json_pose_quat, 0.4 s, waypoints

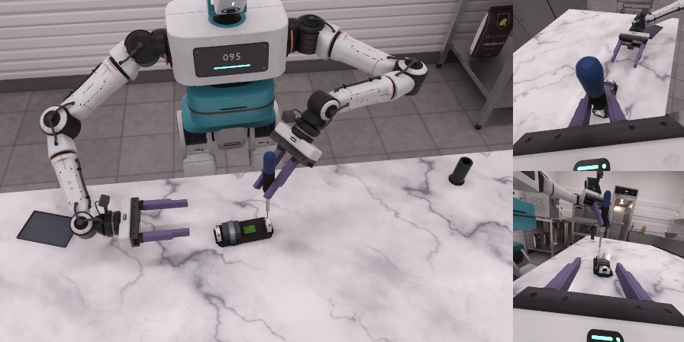R 455 -178 838, 1 100 -7, 100 -1 0, 85. L 468 36 934, 36 -62 -70, -87 -50 -1, 30. Base. Camera 1164 -101 1821, -65 11 -76, 16 99 0
{"right": {"position": [0.455, -0.178, 0.838], "rotation": [0.480, -0.517, -0.516, -0.486], "gripper": 0.085}, "left": {"position": [0.468, 0.036, 0.934], "rotation": [0.193, 0.797, -0.463, 0.337], "gripper": 0.030}, "base": [0.000, 0.000, 0.000]}

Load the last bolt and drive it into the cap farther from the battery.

{"right": {"rotation": [0.479, -0.521, -0.515, -0.484]}, "left": {"position": [0.468, 0.036, 0.930], "rotation": [0.190, 0.799, -0.461, 0.337], "gripper": 0.000}}
